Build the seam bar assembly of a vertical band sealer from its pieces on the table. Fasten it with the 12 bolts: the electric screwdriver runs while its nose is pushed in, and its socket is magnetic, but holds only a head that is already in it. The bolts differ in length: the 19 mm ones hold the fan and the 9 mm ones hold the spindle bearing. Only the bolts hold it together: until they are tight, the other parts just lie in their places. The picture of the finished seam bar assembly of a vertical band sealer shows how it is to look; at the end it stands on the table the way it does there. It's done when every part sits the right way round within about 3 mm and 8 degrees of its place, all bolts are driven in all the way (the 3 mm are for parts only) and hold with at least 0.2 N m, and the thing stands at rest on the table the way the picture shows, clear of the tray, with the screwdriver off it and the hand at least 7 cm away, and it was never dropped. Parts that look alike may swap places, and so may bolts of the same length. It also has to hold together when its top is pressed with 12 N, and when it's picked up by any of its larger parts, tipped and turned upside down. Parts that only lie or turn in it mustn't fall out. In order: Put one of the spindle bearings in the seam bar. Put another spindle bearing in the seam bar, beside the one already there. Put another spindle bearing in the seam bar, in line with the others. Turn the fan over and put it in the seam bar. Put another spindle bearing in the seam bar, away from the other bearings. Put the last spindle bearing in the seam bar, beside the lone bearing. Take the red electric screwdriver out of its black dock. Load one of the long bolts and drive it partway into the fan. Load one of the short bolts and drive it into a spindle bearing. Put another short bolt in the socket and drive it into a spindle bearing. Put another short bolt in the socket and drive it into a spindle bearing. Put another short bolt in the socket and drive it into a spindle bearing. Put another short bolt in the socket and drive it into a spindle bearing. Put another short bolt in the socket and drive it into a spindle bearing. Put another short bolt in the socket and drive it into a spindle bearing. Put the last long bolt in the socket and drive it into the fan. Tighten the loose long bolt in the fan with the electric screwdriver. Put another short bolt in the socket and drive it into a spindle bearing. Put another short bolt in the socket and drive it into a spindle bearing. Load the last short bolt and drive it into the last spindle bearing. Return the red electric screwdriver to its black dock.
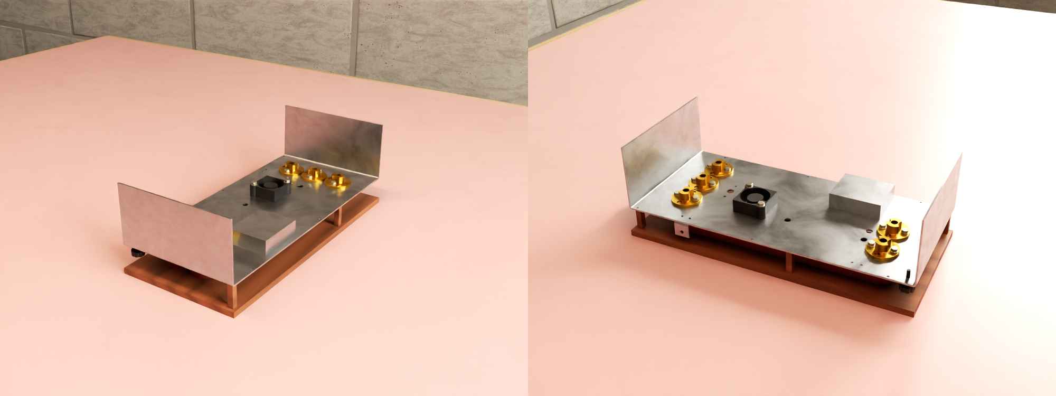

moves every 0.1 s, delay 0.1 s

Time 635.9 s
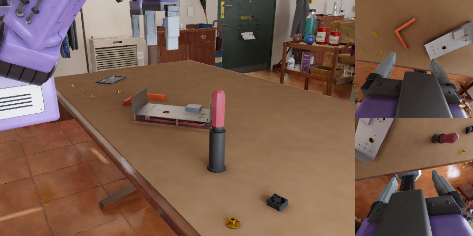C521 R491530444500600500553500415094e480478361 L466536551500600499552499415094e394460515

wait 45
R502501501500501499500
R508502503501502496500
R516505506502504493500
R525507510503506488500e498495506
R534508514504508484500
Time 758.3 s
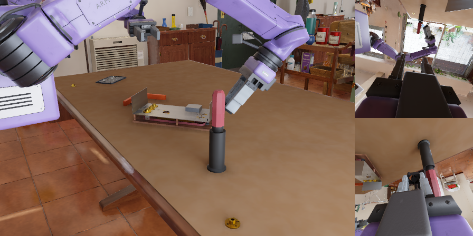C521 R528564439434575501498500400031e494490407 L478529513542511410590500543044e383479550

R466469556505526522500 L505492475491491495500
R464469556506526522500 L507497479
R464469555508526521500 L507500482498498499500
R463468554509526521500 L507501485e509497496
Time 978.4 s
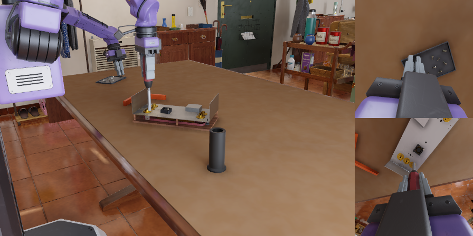C521 R475564507500600500545500411028e436456456 L423597663522593470420500440008e365513617

R500506500
hold
R500505500
hold
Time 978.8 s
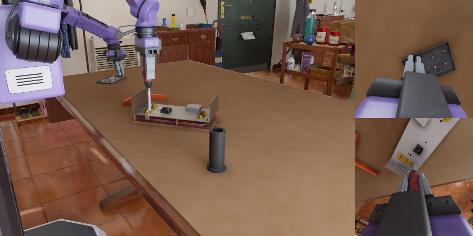C521 R475564507500600500545500411028e436456456 L423596663522593470420500440008e365513617

hold
R500505501
hold
R500506500
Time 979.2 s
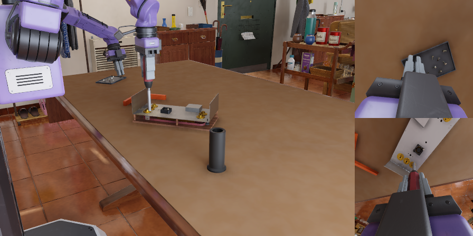C521 R475564507499600500545500411028e437456456 L423596663522593470420500440008e365513617

hold
R500505500
hold
hold
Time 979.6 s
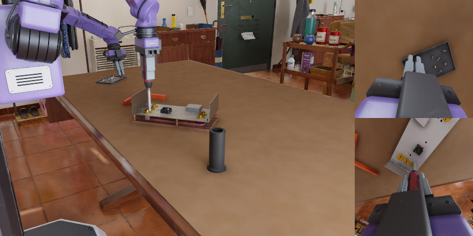C521 R475564507499600500545500411028e437456456 L423596663522593470420500440008e365513617

R500506500
hold
hold
R500505500
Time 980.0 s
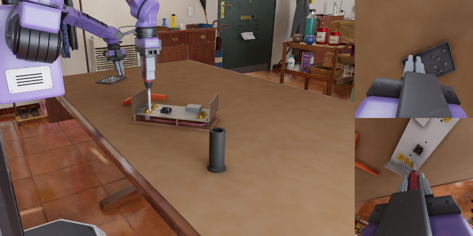C521 R475565507500600500545500411028e437456456 L423596663522593470420500440008e365513617

hold
hold
R500505501
hold
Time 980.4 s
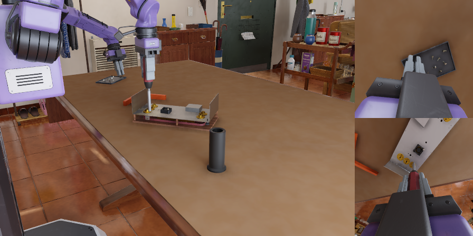C521 R475565507499600500545500411028e437456456 L423597663522593470420500440008e365513617

R500506501
hold
hold
R500505500
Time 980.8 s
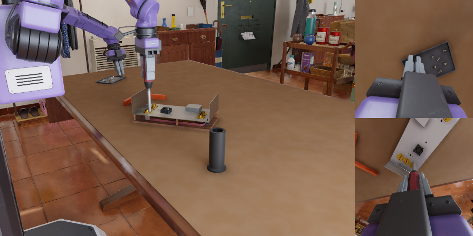C521 R475565507499600499545500411028e437456456 L423596663522593470420500440008e365513617

hold
hold
R500506500
hold
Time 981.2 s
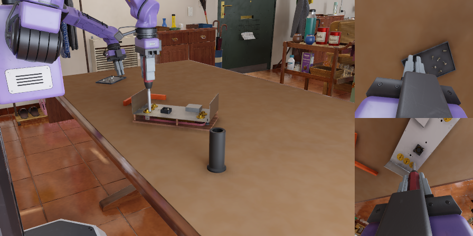C521 R475565507499600500545500411028e437456456 L423596663522593470420500440008e365513617

hold
R500505500
hold
hold
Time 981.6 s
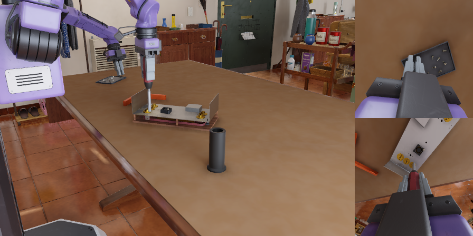C521 R475565507499600500546500411028e437456456 L423596663522593470420500440008e365513617

hold
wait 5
Re495501508
hold
hold
